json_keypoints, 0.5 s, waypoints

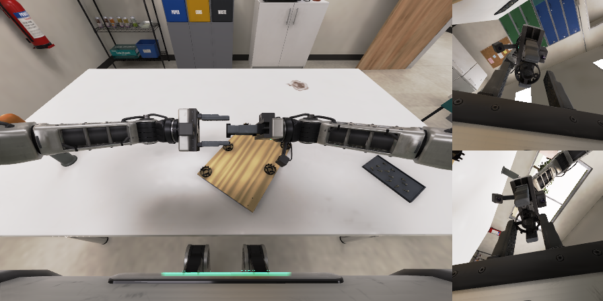R 410 -16 166, 0 100 1, -64 -1 77, 37. L 409 2 166, 0 -100 1, 77 0 64, 56. Base. Head 0 52. Camera 115 0 455, 62 0 -79, 0 -100 0
{"right": {"points": [410.5, -135.8, 165.2, 428.3, -15.6, 143.7, 391.7, -16.0, 188.0]}, "left": {"points": [409.7, 122.1, 164.7, 438.7, 2.2, 189.9, 380.1, 2.0, 141.1]}, "base": [0.0, 0.0, 0.000], "head": [-0.002, 0.908]}

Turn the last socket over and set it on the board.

{"right": {"points": [395.5, -150.5, 174.9, 415.7, -32.7, 149.0, 372.7, -30.5, 168.5]}, "left": {"points": [413.5, 194.3, 197.2, 439.2, 71.5, 208.2, 386.5, 79.3, 153.5]}, "base": [-0.2, 0.0, 0.000], "head": [0.000, 0.906]}
